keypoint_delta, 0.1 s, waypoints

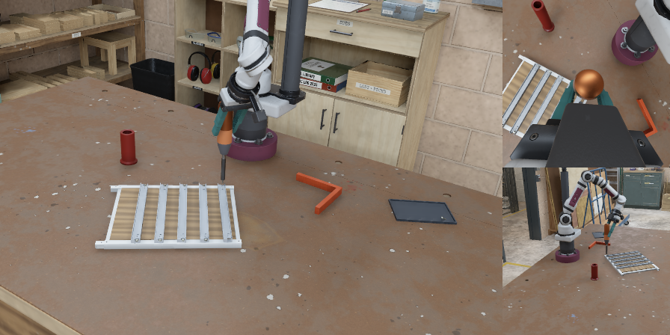R -33 515 1194, -25 85 46, 88 0 48, 37. Camera 690, 3 46 89, 100 -6 0

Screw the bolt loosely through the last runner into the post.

R500505499533500517468500482
